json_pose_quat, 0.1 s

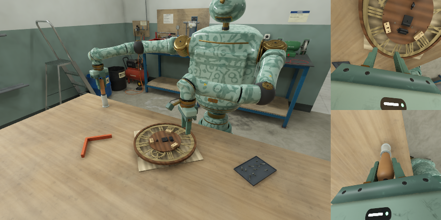R 368 -707 152, 1 0 -100, -99 15 -1, 35. L 499 -20 122, 0 0 -100, -73 -69 0, 47. Base. Camera 1102 233 578, -75 -45 -49, -51 86 -1
{"right": {"position": [0.368, -0.707, 0.152], "rotation": [0.004, -0.654, 0.757, -0.003], "gripper": 0.035}, "left": {"position": [0.499, -0.020, 0.122], "rotation": [0.001, 0.918, -0.396, 0.001], "gripper": 0.047}, "base": [0.000, 0.000, 0.000]}

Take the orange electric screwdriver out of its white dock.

{"right": {"position": [0.367, -0.706, 0.160], "rotation": [0.002, -0.653, 0.757, -0.003], "gripper": 0.024}}
